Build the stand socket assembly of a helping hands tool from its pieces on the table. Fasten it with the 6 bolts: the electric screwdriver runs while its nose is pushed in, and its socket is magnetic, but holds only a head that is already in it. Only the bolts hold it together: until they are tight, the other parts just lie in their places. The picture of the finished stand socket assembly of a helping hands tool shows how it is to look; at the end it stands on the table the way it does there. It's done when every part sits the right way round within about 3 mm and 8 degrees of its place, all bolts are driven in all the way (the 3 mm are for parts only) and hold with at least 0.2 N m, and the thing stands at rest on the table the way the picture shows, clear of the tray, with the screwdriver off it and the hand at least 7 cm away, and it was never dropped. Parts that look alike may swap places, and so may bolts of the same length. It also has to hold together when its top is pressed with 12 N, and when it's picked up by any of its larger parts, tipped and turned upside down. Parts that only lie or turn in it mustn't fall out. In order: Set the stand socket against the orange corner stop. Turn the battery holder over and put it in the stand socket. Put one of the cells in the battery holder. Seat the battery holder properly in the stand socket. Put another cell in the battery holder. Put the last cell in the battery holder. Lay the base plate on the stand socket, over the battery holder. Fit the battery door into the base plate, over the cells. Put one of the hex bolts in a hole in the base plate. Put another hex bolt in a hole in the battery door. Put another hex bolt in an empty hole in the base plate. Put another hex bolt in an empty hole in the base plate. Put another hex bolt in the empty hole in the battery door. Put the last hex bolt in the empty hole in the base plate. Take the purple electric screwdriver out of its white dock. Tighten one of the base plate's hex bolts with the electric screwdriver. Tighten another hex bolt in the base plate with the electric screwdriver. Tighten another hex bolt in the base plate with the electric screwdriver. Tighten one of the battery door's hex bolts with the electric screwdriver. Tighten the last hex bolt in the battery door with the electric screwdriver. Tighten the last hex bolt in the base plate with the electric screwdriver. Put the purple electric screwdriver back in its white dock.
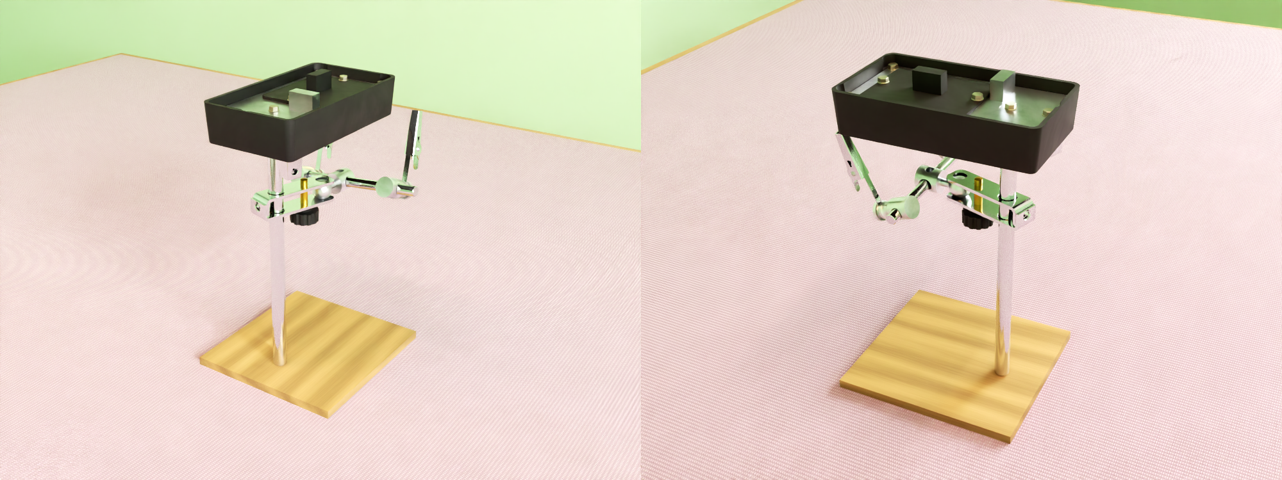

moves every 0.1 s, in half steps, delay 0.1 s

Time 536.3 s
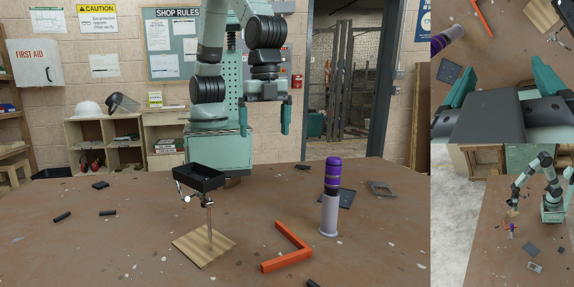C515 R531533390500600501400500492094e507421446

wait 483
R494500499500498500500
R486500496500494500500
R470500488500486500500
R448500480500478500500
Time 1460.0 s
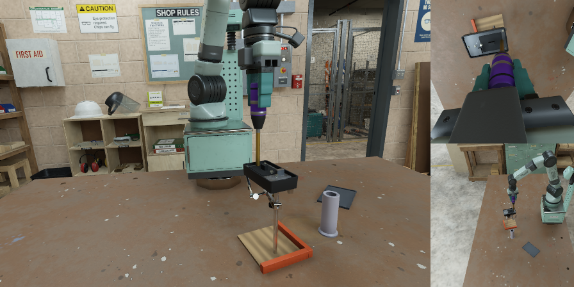C515 R526515383500600501465499594036e508419453

hold
hold
hold
hold
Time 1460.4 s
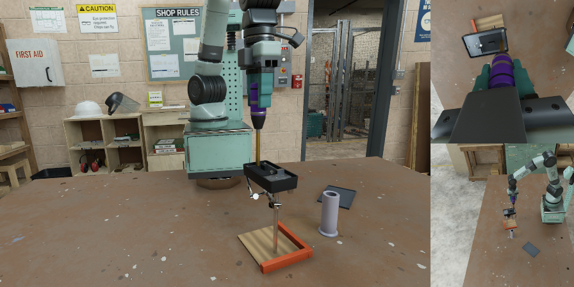C515 R526515383500600501465499594036e508419453

R498510501
hold
hold
hold
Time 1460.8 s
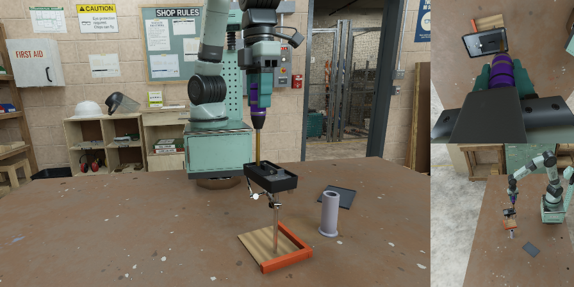C515 R526515384500600501465499594036e508419453

hold
hold
hold
hold
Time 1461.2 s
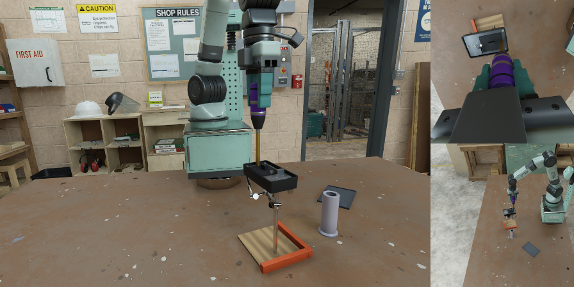C515 R526515384500600501465499594036e508419453

hold
hold
R500506500500496500500
R500498500500492500500
R500492500
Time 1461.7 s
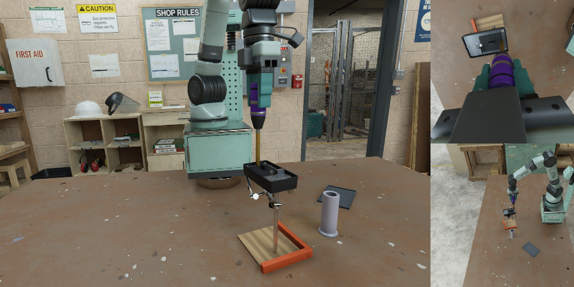C515 R526515384500600501464499593036e508419453

R498492501500496500500
R500492500
R500490500
R500490500
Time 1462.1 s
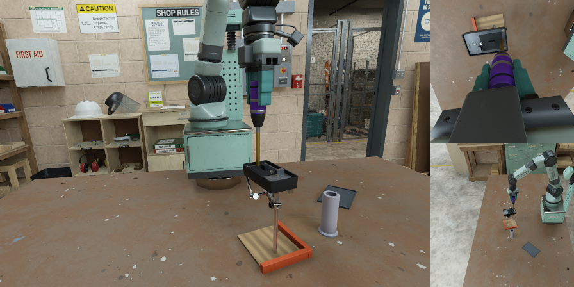C515 R526513384500600501461499592036e508418454

hold
hold
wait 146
R500492500
R502488496
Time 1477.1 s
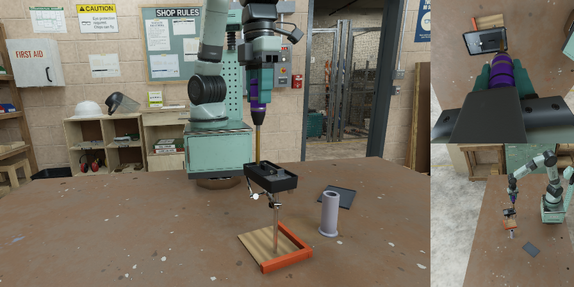C515 R526513384500600501461499592036e508418454

R504484486
R506482475500502500500
R508482465500504500500
R511486456499504498500
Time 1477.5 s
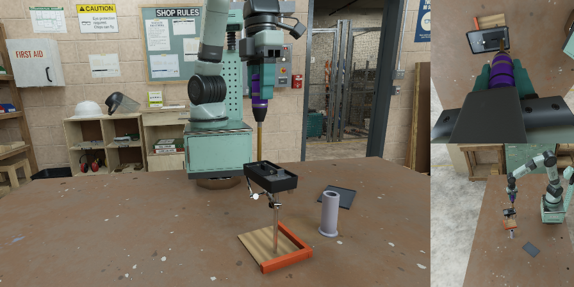C515 R527510381500600501462499592036e508419453

R512492454500504500500
R512496457498504501500
R508498468
R504496479499502498500
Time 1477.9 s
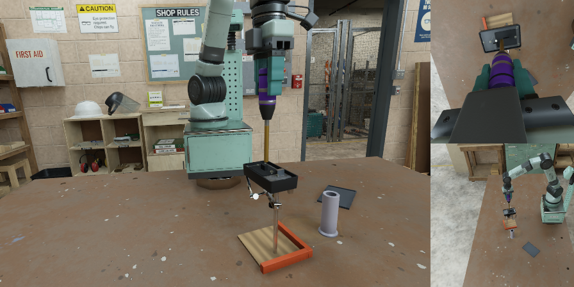C515 R529508371500600501465499594036e513422445

hold
R500498497
hold
hold
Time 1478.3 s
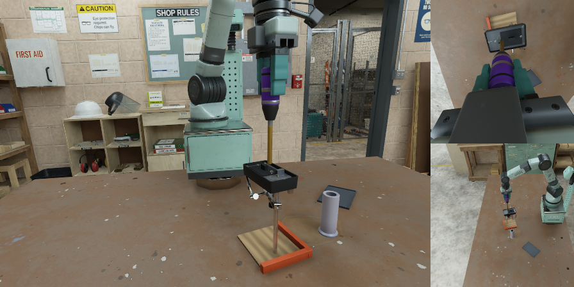C515 R530508369500600500465500594036e513423444

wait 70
R503502500
R504510499
R506516498
R506516498
R504514499
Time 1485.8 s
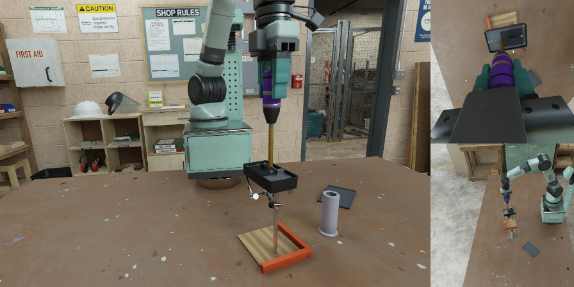C515 R531511369500600500465500594036e514423443

R501508502
R500504503
R500502503
R500500503
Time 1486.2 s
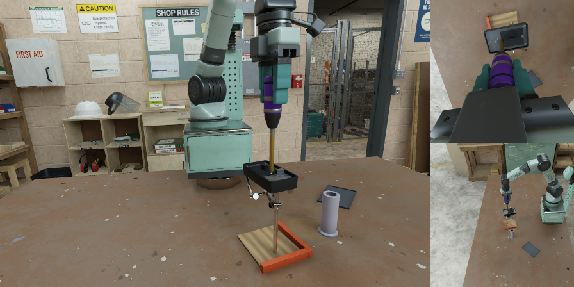C515 R531512369500600501465499594036e514423443

R501500504
R500498503
R501498504
hold
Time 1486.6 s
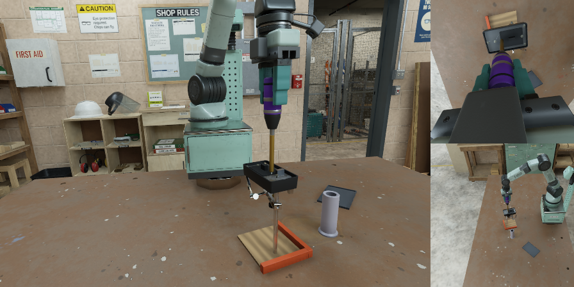C515 R531513370500600500465500594036e514423444

R500500503501500502500
hold
R499498498
R499498498
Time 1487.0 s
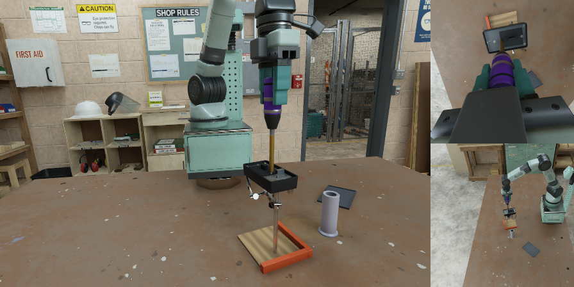C515 R531513370500600500465500594036e514423444

hold
hold
hold
hold
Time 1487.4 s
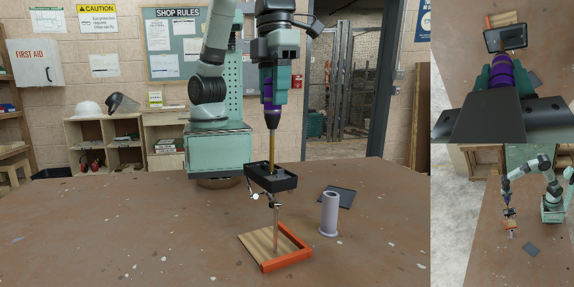C515 R531513370500600500465500594036e514423444

hold
hold
R500498500
hold
